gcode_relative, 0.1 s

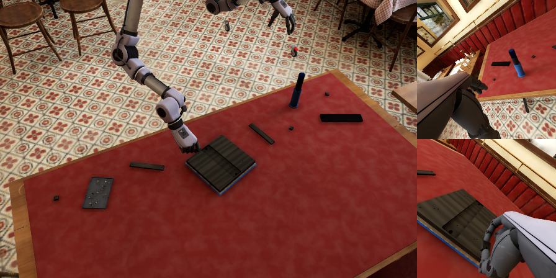R 428 -496 76, 3 0 -100, 98 -18 3, 5, tips 15 31 108, 22 58 109, 5 45 62, -12 43 55, -28 40 51. L 440 288 274, 0 0 -100, -100 0 0, 96, tips 15 12 123, 26 -105 124, 5 -106 125, -16 -106 122, -40 -102 103. Base. Camera 976 -1175 1205, -35 53 -77, 83 56 0

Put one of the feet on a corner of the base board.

T1 G91 G1 X2.8 Y-9.6 Z-2.4 A0.1 B-0.1 C-4.1 S0.0
